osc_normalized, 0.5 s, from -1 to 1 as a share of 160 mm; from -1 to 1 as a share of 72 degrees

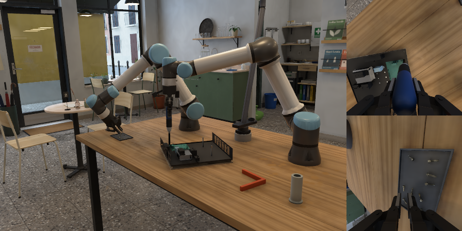R 513 -605 48, -61 -3 -79, 79 3 -62, 12. L 423 -175 215, 3 -2 -100, -61 -79 0, 32. Camera 1423 1109 567, -61 -76 -22, -78 63 -3

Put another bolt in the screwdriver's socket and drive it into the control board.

[0.000, 0.000, 0.000, 0.000, 0.000, 0.000, 0.72, 0.000, 0.000, 0.000, 0.000, 0.000, 0.000, 1.00]
